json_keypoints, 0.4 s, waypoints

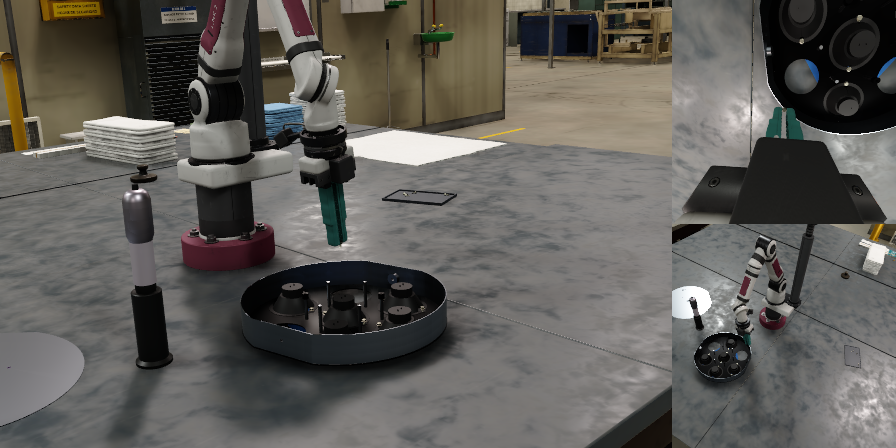R 294 12 93, -5 15 -99, 6 -99 -15, 6. Camera 1169 -741 435, -73 63 -27, 66 75 -5
{"arm": {"points": [300.4, -5.6, 211.9, 293.6, 25.3, 95.4, 295.2, -0.5, 91.5]}}

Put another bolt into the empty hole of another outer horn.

{"arm": {"points": [280.2, -82.0, 203.2, 274.3, -67.7, 83.6, 278.5, -90.9, 82.9]}}
